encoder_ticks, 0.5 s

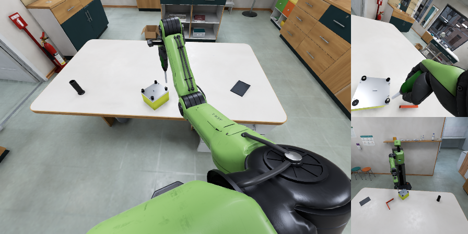R joints 56 4 75 -95 3, 704 -203 1036, -1 -2 -100, 99 -10 -1, 28, tips 15 24 124, 24 67 126, 5 67 125, -10 43 56. Torso joints 692. Base. Head -22 56. Camera 117 -27 1435, 52 -21 -83, -38 -93 0
2684,2099,2903,972,2078,28,15,24,124,24,67,126,5,67,125,-10,43,56,692,0,0,2048,1797,2685

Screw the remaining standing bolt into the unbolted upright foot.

2658,2082,2924,980,2065,13,17,57,112,21,50,120,5,53,119,-10,42,56,692,0,0,2048,1797,2683
